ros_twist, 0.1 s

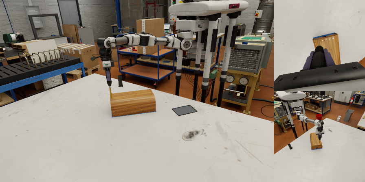R 930 17 271, 0 -1 -100, -40 -91 1, 31. Base. Camera 1323 1011 661, -47 -77 -42, -84 54 -5

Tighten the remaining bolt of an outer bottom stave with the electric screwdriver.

twist: {linear: {x: -0.002, y: 0.001, z: -0.016}, angular: {x: 0.00, y: 0.00, z: 0.00}}
gripper: {position: 0.000}
cmd_vel: {linear: {x: 0.000, y: 0.000}, angular: {z: 0.00}}
